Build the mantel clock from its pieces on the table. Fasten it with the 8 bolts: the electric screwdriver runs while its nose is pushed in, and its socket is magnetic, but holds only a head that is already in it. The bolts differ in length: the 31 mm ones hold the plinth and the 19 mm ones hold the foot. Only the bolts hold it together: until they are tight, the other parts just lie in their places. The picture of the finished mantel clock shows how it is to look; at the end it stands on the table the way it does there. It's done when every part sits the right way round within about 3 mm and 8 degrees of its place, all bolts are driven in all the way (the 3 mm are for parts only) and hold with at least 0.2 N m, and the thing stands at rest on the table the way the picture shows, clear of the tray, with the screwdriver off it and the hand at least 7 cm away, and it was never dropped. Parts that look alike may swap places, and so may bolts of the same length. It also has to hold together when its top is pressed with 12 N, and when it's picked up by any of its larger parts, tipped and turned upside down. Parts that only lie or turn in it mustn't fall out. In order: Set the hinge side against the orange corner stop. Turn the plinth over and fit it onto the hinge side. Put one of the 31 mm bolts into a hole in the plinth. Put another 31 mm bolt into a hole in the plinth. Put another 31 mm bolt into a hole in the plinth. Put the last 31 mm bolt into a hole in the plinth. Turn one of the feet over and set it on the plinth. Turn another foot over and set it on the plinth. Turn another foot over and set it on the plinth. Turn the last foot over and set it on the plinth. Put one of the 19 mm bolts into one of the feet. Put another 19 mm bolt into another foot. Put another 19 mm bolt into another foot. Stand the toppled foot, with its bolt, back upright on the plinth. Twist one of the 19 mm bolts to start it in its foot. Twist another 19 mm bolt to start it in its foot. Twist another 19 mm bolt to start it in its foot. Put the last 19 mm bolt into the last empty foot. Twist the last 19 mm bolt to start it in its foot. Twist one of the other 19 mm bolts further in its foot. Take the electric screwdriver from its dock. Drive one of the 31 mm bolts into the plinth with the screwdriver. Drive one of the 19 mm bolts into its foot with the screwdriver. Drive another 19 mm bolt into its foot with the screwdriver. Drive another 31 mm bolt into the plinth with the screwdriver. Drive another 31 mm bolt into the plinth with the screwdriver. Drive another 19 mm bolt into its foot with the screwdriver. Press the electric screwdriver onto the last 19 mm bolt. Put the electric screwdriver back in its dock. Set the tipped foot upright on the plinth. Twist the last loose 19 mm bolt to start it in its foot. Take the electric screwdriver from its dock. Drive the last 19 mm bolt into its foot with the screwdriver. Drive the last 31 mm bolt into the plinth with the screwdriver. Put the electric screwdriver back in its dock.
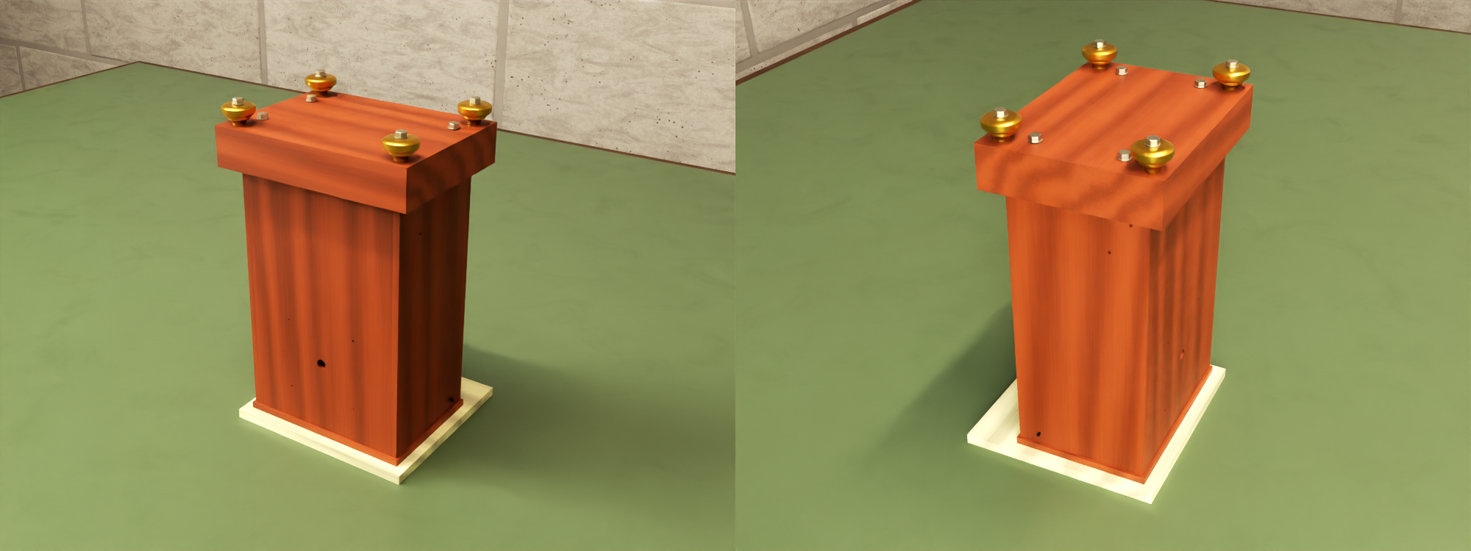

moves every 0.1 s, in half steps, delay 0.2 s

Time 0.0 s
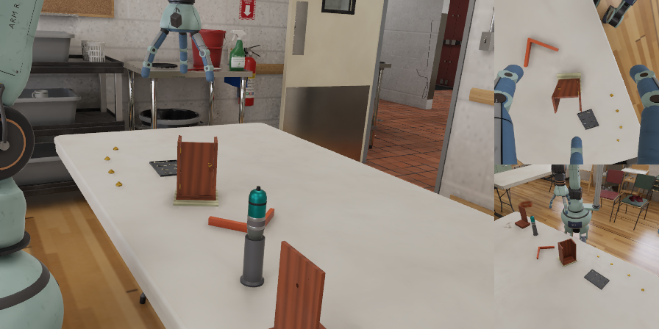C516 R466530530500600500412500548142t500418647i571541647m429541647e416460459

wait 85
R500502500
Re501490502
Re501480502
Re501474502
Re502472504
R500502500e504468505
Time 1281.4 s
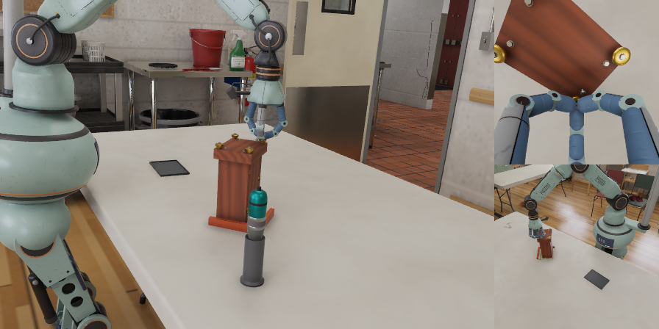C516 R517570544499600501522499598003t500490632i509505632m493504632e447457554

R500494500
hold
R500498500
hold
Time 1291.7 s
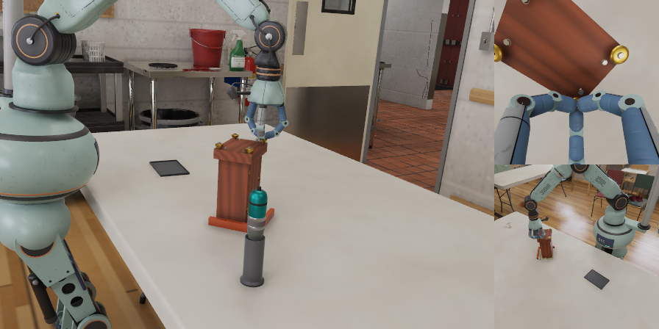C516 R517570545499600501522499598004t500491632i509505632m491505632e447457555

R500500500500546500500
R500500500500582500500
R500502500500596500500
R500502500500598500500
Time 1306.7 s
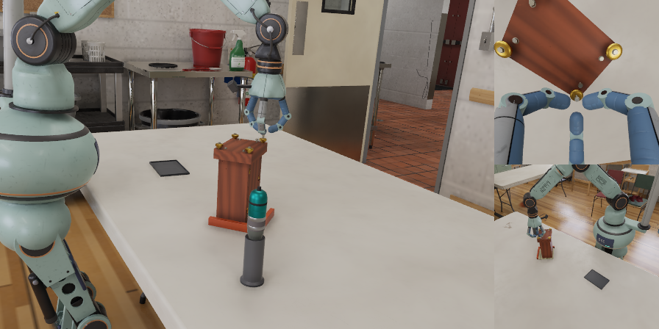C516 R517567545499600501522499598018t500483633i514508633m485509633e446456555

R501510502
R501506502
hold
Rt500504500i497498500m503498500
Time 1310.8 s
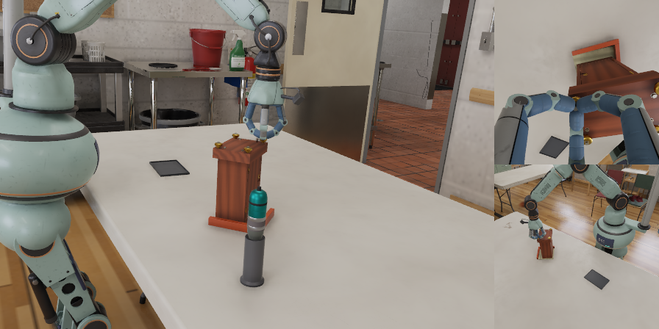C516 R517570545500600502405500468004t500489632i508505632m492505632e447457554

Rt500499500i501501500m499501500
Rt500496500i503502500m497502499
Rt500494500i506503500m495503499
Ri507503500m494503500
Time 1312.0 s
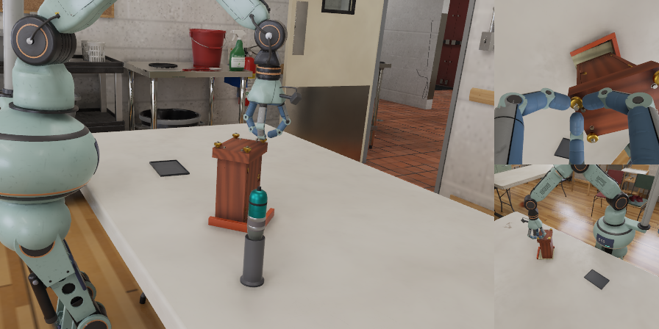C516 R517569545500600501404500470018t500483632i515508632m485509632e446456555

R500476500
R500476500
R500480500
R500488500
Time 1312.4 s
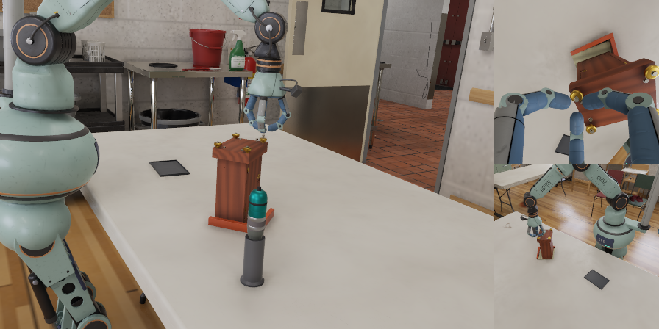C516 R517564545500600501404500470018t500483633i515508632m485509633e444454555

hold
hold
hold
hold
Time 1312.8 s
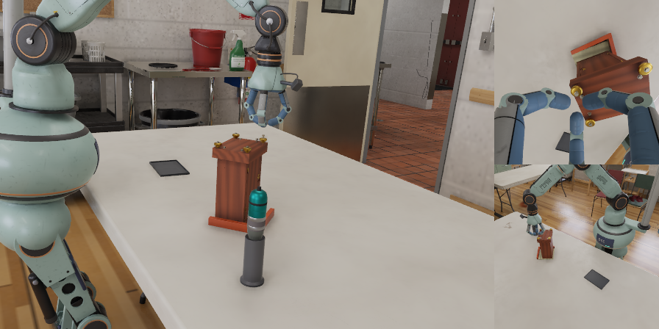C516 R517562545500600501404500470018t500483633i515508632m485509633e444454555

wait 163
R499492492
R498482479501500502500t500498500i502502501m498501500
R498482455501498502500t500497500i503502501m497501500
R496494430500496504500t500498500i502501500m498501500
R495502413500496504500t500495500i504503500m496502500
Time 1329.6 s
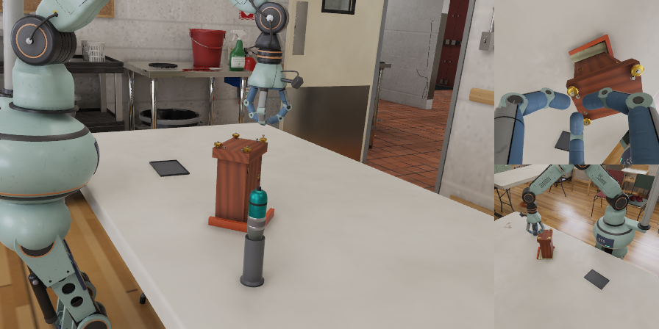C516 R517559540499600502405500470021t500481633i516509633m484509633e443453552

R494502405502496504500t500498500i501501500m499501500
R494498405501494502500t500494500i506503500m494503500
R493496403499494503500t500499500i502501500m499501500
R494498400499494503500t500493500i507504500m493504500
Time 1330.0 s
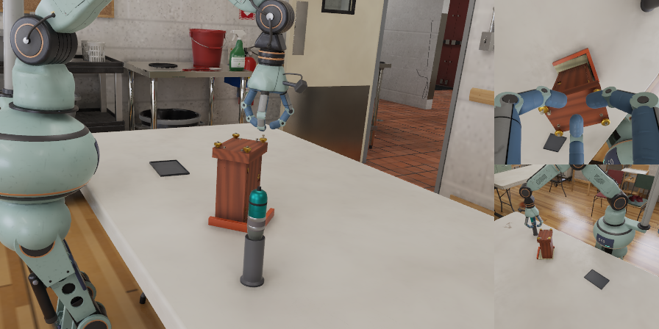C516 R515559519496600503406497466028t500477633i519511633m481511633e444456543

R494502400501494502500t500499500i501501500m499501500
R494502400500492500500t500492501i507504501m493504501
R494502400499492498500t500499500i501500500m499501500
R495502402499492498500t500493503i508504504m492504504
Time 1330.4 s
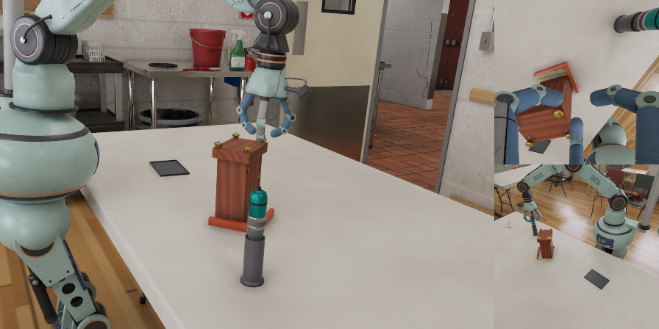C516 R514559497495600503408496461039t500473633i524514633m476514633e445462531

R495502402499492498500t500495503i503502500m497502500
R496502406498492496500t500492506i507505506m492504506
R497502408498492494500t500496504i503502502m497502502
R496500419496492495500t500494506i506504508m494504508
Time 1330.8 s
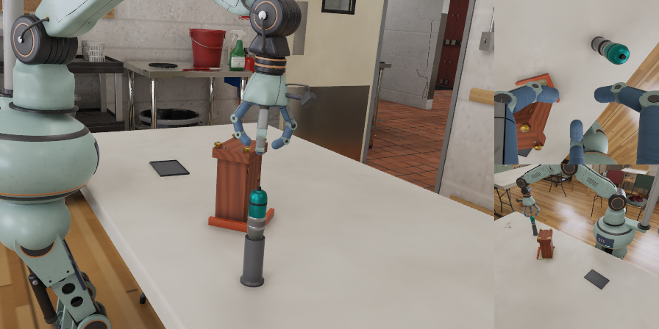C516 R513559476497600503410498456052t500465637i529517635m471517636e446470520

R495500433497492497500t500495505i504502505
R497510453497494497500t500496503
R500524474t500499500
R501522491
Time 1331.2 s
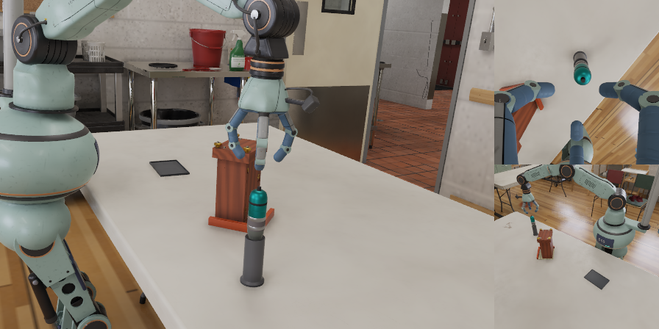C516 R512560461499600501413500451066t500459643i536521643m465521643e445477512

R501510497
Rt500500501
Rt500500501
hold
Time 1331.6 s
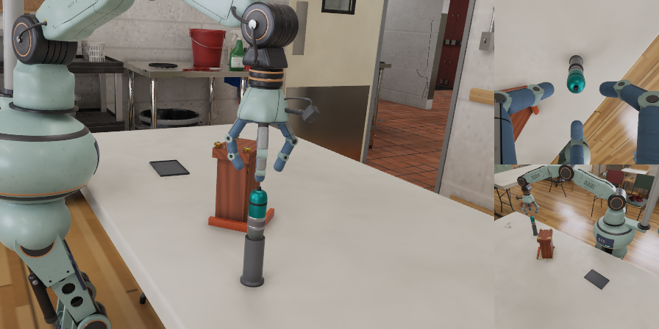C516 R512563459500600500413500450066t500459643i536521643m465521643e446479511

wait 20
R500510500
R501530502
R503550503501500502500
R503564501
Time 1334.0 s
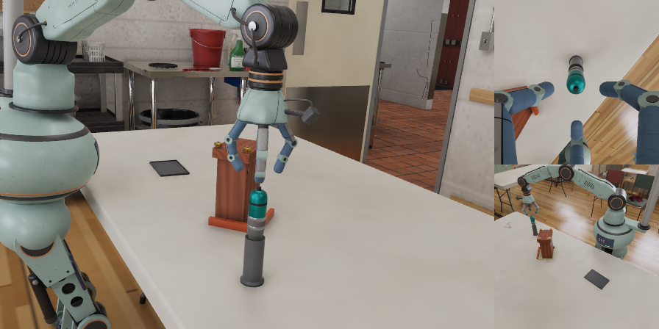C516 R512566459500600500413500450066t500459643i536521643m465521643e446480511

R502558499
R500528500
R500506500
hold
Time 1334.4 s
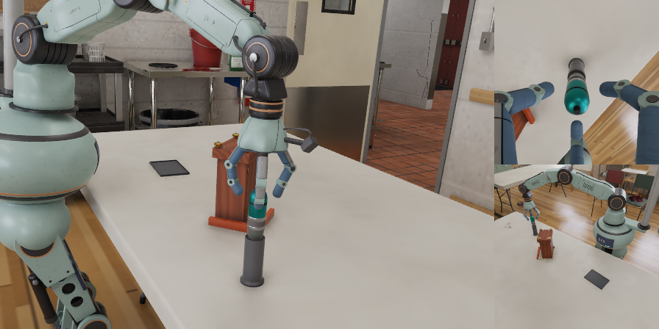C516 R512577459499600501413499451066t500459643i536521643m465521643e448485510

hold
Rt500500499i499499499m501499499
R500520500t500501500i497498500m502498500
R498550501t500506499i492495498m508495498
R498564501t500511497i487492496m513493496
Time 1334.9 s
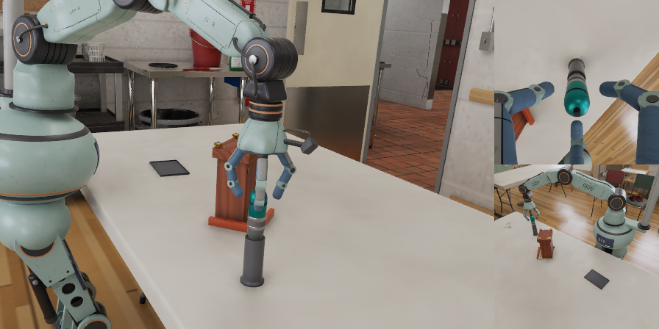C516 R513577459499600500413499451065t500459643i535520642m465520643e448486509

R500558500t500511497i487493495m513493495
R501546502t500507497i491495496m509495496
R501534502t500492500i509506502m491505501
R500522500i513507503m488507502
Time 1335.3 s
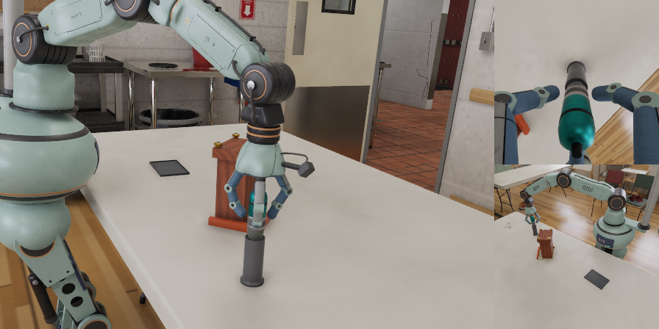C516 R512590459499600501413499451039t500470640i523513639m477513639e450493508

Ri513507503
R500502500i506503501
R500502500i501501500
Rt500501500
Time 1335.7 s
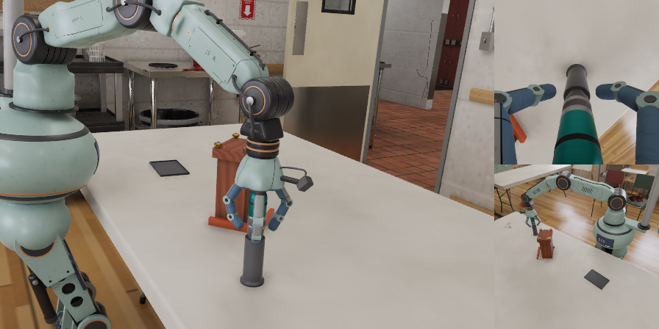C516 R512594460499600500413499451061t500461641i534519641m468519641e451495508

R500502500t500501500
R500502500t500499500
R500504500t500499500
R500504500
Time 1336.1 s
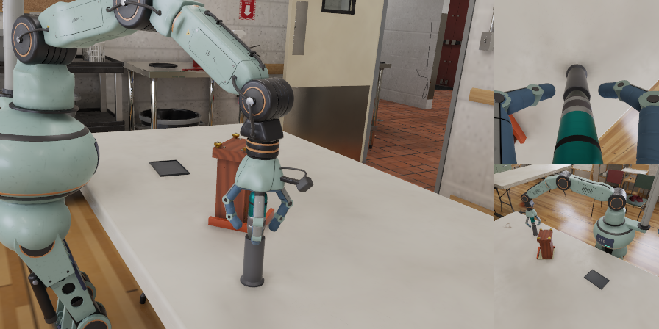C516 R512594460499600500413499451062t500462641i534520641m467519641e451495508

hold
hold
R500504500
hold
R500502500
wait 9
Rt500502498i496498494m504498494
Rt500505494i496497494m504497494
Ri496498494m504497494
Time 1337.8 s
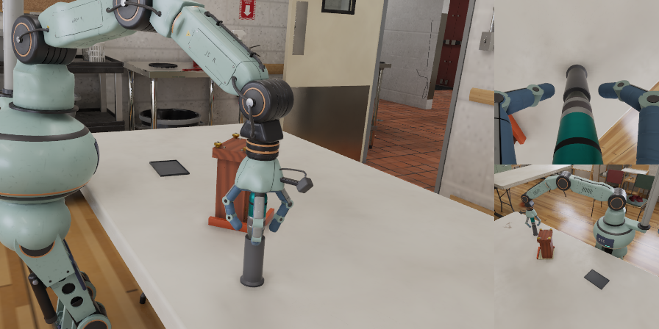C516 R512594460499600500413499451061t500461641i533519640m467519640e451495508

Rt500503496i496498496m504497496
Ri496498497
Rt500501499
Rt500502498
